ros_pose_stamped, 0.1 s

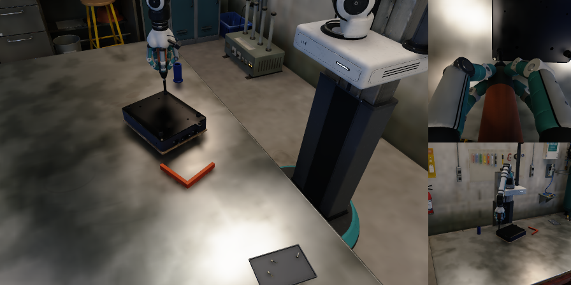R 558 -376 192, 1 -2 -100, 83 -56 2, 30, tips 0 -22 146, 22 -6 146, 14 20 146, -13 20 146, -22 -6 146. Base. Camera 874 729 773, -34 -68 -65, -90 43 2
pose: {position: {x: 0.5584, y: -0.3764, z: 0.1919}, orientation: {x: 0.884, y: 0.467, z: -0.002, w: 0.010}}
gripper: {position: 0.0305}
thumb: {thumb_x: 0.0000, thumb_y: -0.0221, thumb_z: 0.1459}
index: {index_x: 0.0220, index_y: -0.0063, index_z: 0.1459}
middle: {middle_x: 0.0136, middle_y: 0.0198, middle_z: 0.1458}
ring: {ring_x: -0.0130, ring_y: 0.0198, ring_z: 0.1464}
little: {little_x: -0.0216, little_y: -0.0058, little_z: 0.1462}
base: {forward: 0.0000, left: 0.0000, turn_left: 0.000}

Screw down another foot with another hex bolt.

pose: {position: {x: 0.5580, y: -0.3759, z: 0.1895}, orientation: {x: 0.884, y: 0.467, z: -0.003, w: 0.009}}
gripper: {position: 0.0155}
thumb: {thumb_x: -0.0030, thumb_y: -0.0041, thumb_z: 0.1360}
index: {index_x: -0.0050, index_y: 0.0077, index_z: 0.1269}
middle: {middle_x: -0.0076, middle_y: -0.0050, middle_z: 0.1248}
ring: {ring_x: 0.0094, ring_y: -0.0069, ring_z: 0.1226}
little: {little_x: 0.0084, little_y: 0.0043, little_z: 0.1262}
base: {forward: 0.0000, left: 0.0001, turn_left: 0.000}
